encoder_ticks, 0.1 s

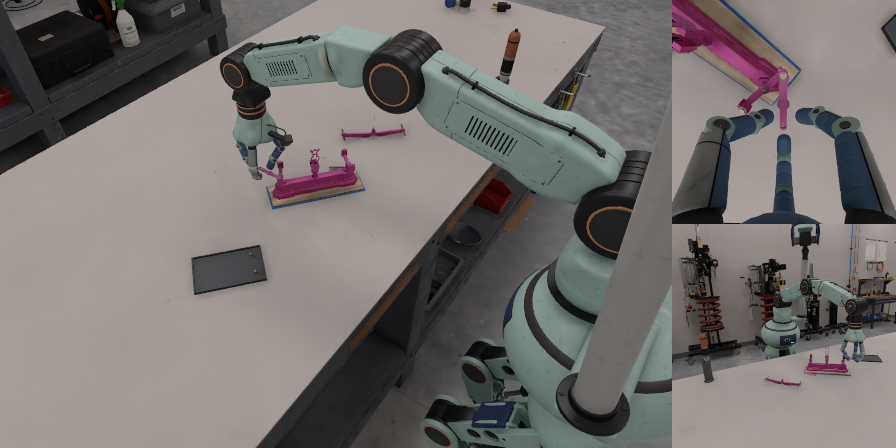R joints -4 61 42 -1 68 -57, 668 49 86, 0 0 -100, 47 88 0, 30, tips 0 -22 146, 21 12 146, -20 12 146. Torso joints 253. Base. Camera -14 649 836, 42 -54 -73, -79 -61 -1
2001,2740,2526,2038,2820,1395,30,0,-22,146,21,12,146,-20,12,146,253,0,0,2048

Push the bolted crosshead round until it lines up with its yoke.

2006,2740,2528,2039,2818,1450,32,0,-24,146,20,12,147,-21,12,146,253,0,0,2048
